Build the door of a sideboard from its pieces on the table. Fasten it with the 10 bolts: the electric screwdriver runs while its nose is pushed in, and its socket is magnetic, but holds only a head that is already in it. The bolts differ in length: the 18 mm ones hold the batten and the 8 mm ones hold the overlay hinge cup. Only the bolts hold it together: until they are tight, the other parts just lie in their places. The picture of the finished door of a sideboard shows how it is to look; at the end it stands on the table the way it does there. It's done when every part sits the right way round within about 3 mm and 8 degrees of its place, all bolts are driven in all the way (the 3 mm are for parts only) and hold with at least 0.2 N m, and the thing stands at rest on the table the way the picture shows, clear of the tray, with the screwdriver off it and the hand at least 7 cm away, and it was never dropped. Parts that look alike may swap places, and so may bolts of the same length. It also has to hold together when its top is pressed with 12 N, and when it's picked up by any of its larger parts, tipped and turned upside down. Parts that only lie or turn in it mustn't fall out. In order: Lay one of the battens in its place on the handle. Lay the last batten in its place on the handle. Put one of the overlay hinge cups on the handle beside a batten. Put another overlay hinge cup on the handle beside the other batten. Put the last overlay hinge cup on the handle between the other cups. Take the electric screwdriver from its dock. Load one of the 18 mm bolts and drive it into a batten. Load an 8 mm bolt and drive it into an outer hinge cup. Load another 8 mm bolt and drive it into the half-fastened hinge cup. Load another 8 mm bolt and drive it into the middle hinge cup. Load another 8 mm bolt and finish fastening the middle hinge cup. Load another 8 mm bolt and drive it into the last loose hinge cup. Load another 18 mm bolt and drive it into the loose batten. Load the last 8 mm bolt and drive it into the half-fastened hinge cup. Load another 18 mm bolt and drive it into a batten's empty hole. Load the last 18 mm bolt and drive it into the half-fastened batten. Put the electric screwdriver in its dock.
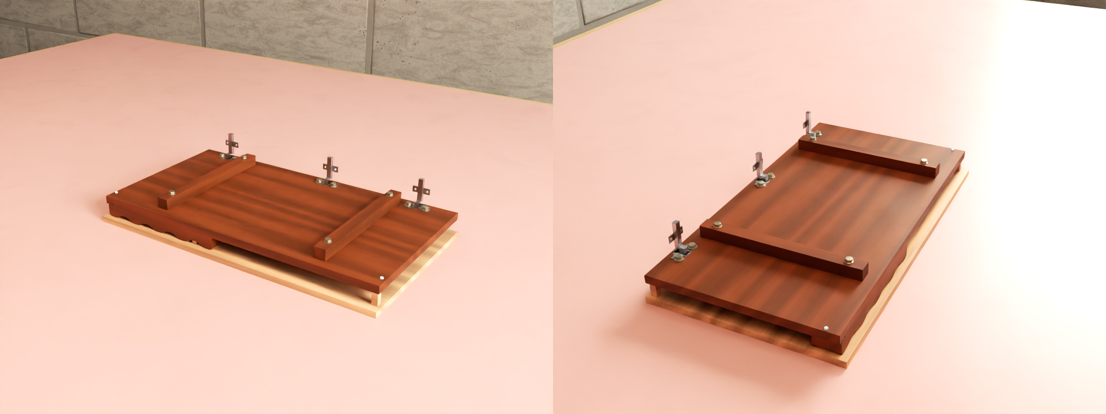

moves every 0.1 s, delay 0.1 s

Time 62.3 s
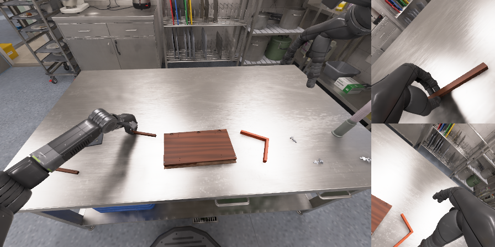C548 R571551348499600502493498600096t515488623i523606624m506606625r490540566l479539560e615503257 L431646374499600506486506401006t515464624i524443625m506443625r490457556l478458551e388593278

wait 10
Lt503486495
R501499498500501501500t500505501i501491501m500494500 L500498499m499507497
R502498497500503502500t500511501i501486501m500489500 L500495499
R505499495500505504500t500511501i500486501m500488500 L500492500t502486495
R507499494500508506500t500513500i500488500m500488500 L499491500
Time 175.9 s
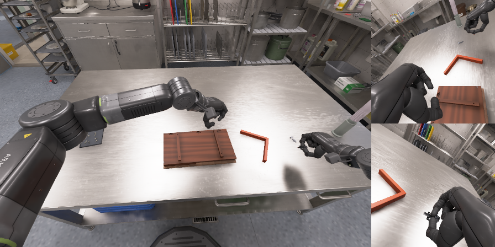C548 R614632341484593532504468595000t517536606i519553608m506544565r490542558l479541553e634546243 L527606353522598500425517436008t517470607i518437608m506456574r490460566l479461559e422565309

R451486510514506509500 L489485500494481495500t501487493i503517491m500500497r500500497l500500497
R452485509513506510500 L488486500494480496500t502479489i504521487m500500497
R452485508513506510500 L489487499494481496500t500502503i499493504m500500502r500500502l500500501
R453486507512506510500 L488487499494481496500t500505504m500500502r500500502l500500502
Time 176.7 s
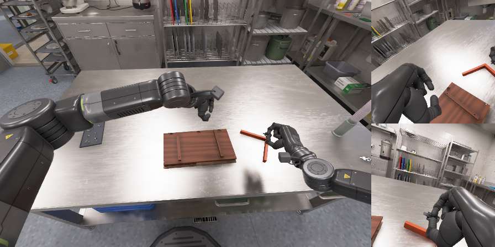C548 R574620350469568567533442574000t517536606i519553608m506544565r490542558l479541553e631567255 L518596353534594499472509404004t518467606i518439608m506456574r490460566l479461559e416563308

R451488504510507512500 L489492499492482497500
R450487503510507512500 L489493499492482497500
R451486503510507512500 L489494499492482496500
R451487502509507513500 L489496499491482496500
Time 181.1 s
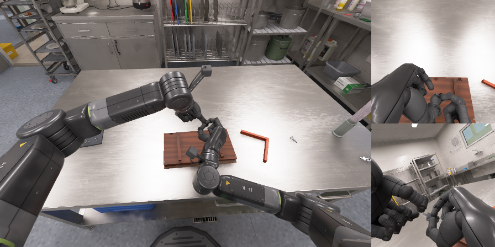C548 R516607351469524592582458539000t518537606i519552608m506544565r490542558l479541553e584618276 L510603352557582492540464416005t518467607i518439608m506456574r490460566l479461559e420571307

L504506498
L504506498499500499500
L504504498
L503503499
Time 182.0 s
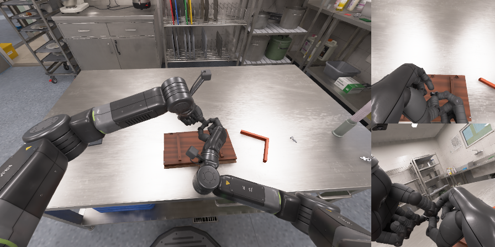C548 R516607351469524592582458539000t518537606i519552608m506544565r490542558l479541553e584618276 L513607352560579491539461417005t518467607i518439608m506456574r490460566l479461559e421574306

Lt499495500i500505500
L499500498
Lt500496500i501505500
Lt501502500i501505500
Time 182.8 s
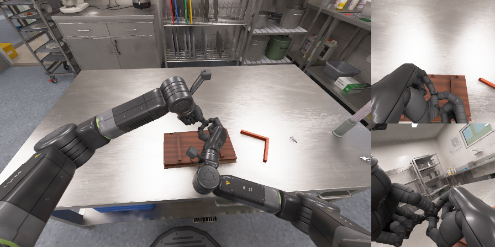C548 R516607351469524592582458539000t518537606i519552608m506544565r490542558l479541553e584618276 L513607352560579491539461417000t518465606i519447607m506456574r490460566l479461559e423581305

Lm500500497l501500497
Li501504498m500500497r500500497
Lt500496499i501505498m500500497r500500497l501499498
Ri500496497 Lm500500497l500500498
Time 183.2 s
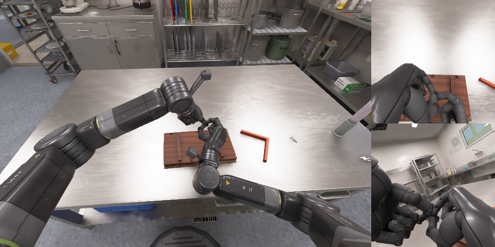C548 R516607351469524592582458539000t518537606i519552608m506544565r490542558l479541553e584618276 L513607352560579491539461417000t518463605i519447607m506456570r490460563l479461556e423581305

Lm500500497r500500497l500500498
Ri501496497 Li501505497m500500497l500500498
Rt500501500i500498499 Lm500500497r500499497l500499498
Rt500499500i500501500 Lt501495498i501506497m500500497r500499497l500499498
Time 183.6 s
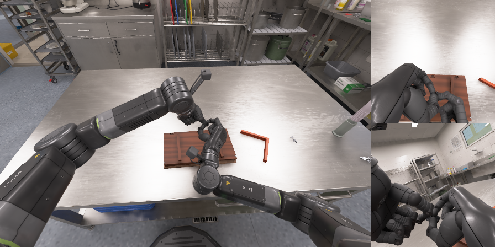C548 R516607351469524592582458539000t517538606i519551608m506544565r490542558l479541553e584618276 L513607352560579491539461417000t517462606i519448608m506456567r490460559l479460553e423581305

Lm500500497
Rt500497500i500502500 Lm500499498r500499498l500499499
Rt500497500i500503500
Rt500494502i499505500 Lm500499499r500499499l500499499
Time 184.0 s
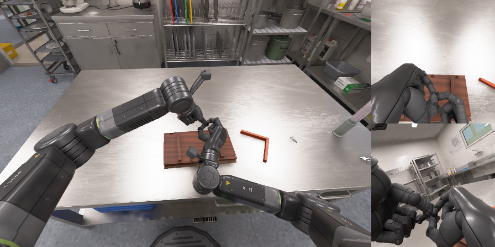C548 R516607351469524592582458539000t517536605i519553608m506544565r490542558l479541553e584618276 L513607352560579491539461417000t518462606i519448608m506456563r490458557l479459552e423581305

Rt499488501i498515500m500499503r500500502l500499502 Lr500499499
Rt499483501i497520499m500499504r500500503l500500503
Rt499485499i498516500m500500503r499501504l500499503
Rt500494500i499508500m500500506r500498505
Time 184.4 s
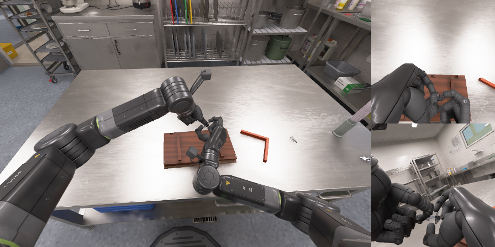C548 R516607351469524592582458539019t517522606i517569607m506543568r490542561l479540555e584618276 L513607352560579491539461417000t518462606i519448608m506455563r490457556l479458551e423581305

Rt500502500i500500501l500500502
Rt500504500i500497500r500498503l500500502
Rt500504500
Rm500500501l500500502
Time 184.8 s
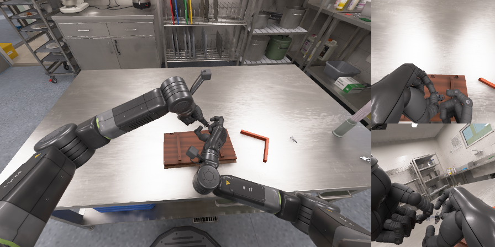C548 R516607351469524592582458539021t517522606i517572608m506543574r490540565l479540558e584618276 L513607352560579491539461417000t518462606i519448608m506455563r490457556l479458551e423581305

hold
Rl500499501
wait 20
Li501506496
hold
hold
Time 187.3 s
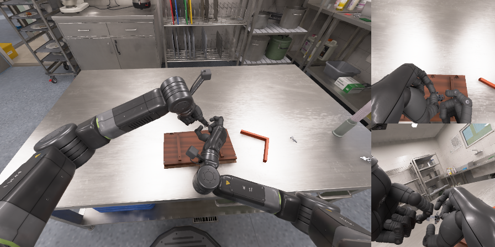C548 R516607351469524592582458539019t517524606i517571607m506543574r490540566l478539559e584618276 L513607352560579491539461417000t518462606i519448608m506455563r490457556l479458551e423581305

hold
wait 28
R500498498
R501497493 Lt500496499i501505496
R504495487
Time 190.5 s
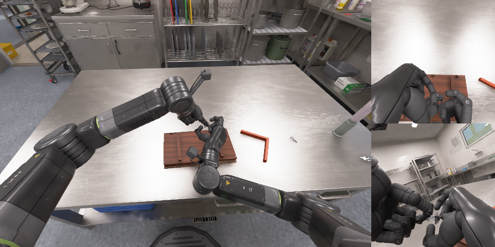C548 R516607351469524592582458539019t517524606i517571607m506543574r490540566l478539559e584618276 L513607352560579491539461417000t518462606i519448608m506455562r490457556l479458551e423581305

R509494479
R516494474 Li501505497
R526498474e529492482
R535503478 L499499499
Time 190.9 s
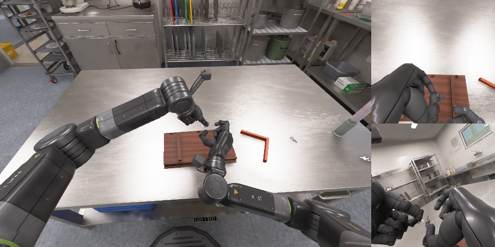C548 R520605343469524592582458539019t517524606i517571607m506543574r490540566l478539559e588618272 L513607352560579491539461417000t517463606i519448608m506455562r490457556l479458551e423581305

R539508484 L496501501501501502500
R538511489e537480480 L493503503501502504500m500500501
R532510492 L487506505502504506500
R527509493 L483508507502506508500t501497498
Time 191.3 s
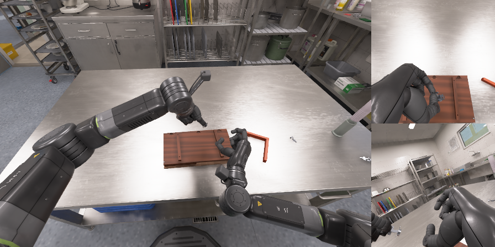C548 R535609338468524592582458539019t517524606i517571607m506543574r490540566l478539559e603612264 L511608353557582490539463416000t517462606i519448608m506455563r490457556l479458551e422581305

R522507494 L477512510503507511500
R518505495 L474514512503508513500
R513503497 L471517513503509515500i501504497l500500501
R508502498 L471518513504510515500t501496499
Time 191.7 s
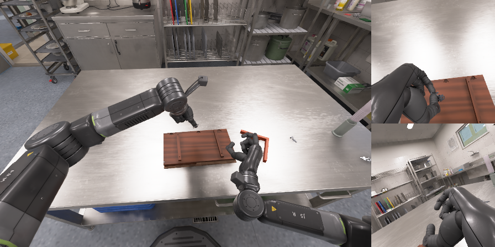C548 R544612336468524592582458539019t517524606i517571607m506543574r490540566l478539559e612605259 L500614358540591488535473410000t518463606i519448607m506455563r490457556l479458551e419578305

R503500498 L470518514504510516500
L469518514504510516500
L471517514504510515500
L472517512504509514500e493494500
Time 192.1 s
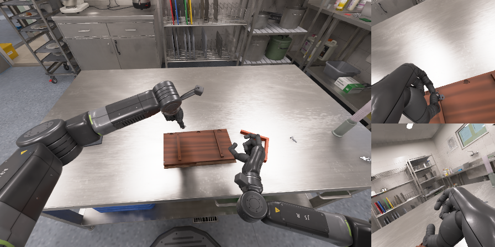C548 R545612335469524592582458539019t517524606i517571607m506543574r490540566l478539559e613604258 L490621362521597488528482406000t518463606i519448607m506455563r490457556l478458551e416577305

L476516511504508513500
L479515510503507512500
L484518507502506509500
L489521505502504506500
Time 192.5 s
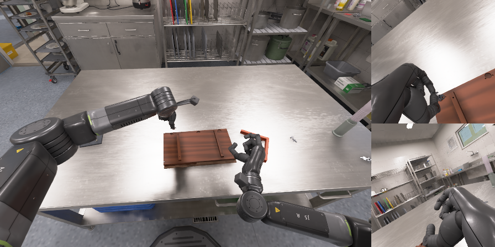C548 R545612335469524592582458539019t517524606i517571607m506543574r490540566l478539559e613604258 L480627367503600491520490402000t518463606i519448607m506455563r490457556l478458551e415575304

L494521502
L498517501501501501500
L499511500
L499507499
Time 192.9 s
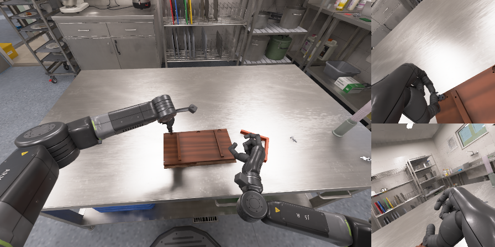C548 R545612335469524592582458539019t517524606i517571607m506543574r490540566l478539559e613604258 L478635368499600492517492402000t518463606i519448607m506455563r490457556l478458551e415578304

L499502499
hold
hold
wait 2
Li501504498
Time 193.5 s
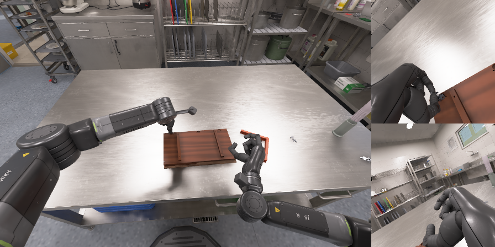C548 R545612335469524592582458539019t517524606i517571607m506543574r490540566l478539559e613604258 L478636368499600492517492402000t518463606i519448607m506455563r490457556l478458551e415579303

hold
hold
hold
hold
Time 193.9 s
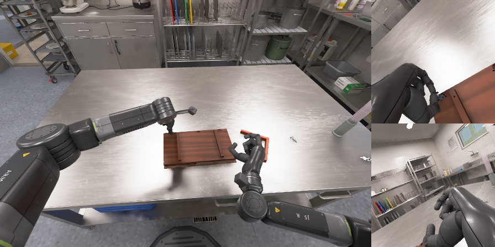C548 R545612335469524592582458539019t517524606i517571607m506543574r490540566l478539559e613604258 L478636368499600492517492402000t518462606i520448608m506455563r490457556l478458551e415579303

hold
hold
hold
Lt501496498
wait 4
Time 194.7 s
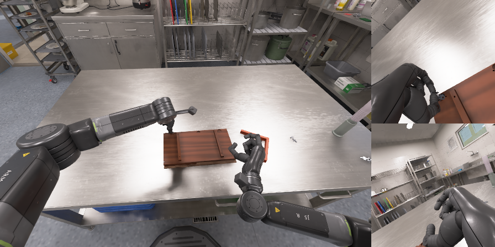C548 R545612335469524592582458539019t517524606i517571607m506543574r490540566l478539559e613604258 L478636368499600492517492402000t518462606i520448608m506455563r490457556l478458551e415579303

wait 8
L500500499500499500500
L500500499500498501500
L500500499500496501500
L500500500500495501500
L500501500500495501500
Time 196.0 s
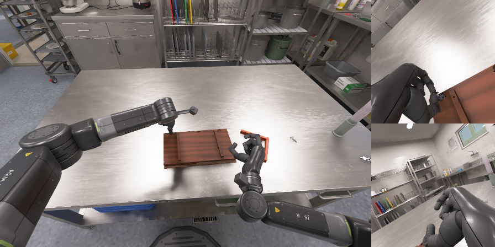C548 R545612335469524592582458539019t517524606i517571607m506543574r490540566l478539559e613604258 L478637368498600492521493402000t518462606i520448608m506455563r490457556l478458551e416579304

L500502500499496502500
L500502499500496501500
L500502499
L499503499500499500500
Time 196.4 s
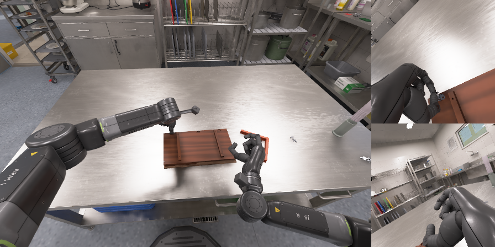C548 R545612335469524592582458539019t517524606i517571607m506543574r490540566l478539559e613604258 L478638368497600492527493404000t518462606i520448608m506455563r490457556l478458551e419580304

L499503500
L499502499
L499502499
hold
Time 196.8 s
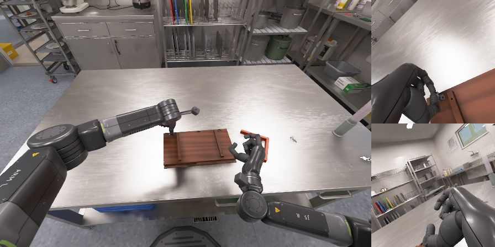C548 R545612335469524592582458539019t517524606i517571607m506543574r490540566l478539559e613604258 L478639368497600491526492404000t518462606i520448608m506455563r490457556l478458551e419580304

L499499499
Li500504498
hold
hold
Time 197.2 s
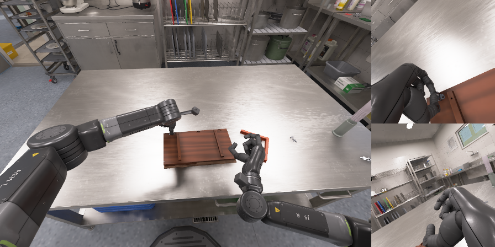C548 R545612335469524592582458539019t517524606i517571607m506543574r490540566l478539559e613604258 L478639368497600491526492404000t518462606i520448608m506455563r490457556l478458551e419580304

hold
hold
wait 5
L499499500
L498499501498500500500
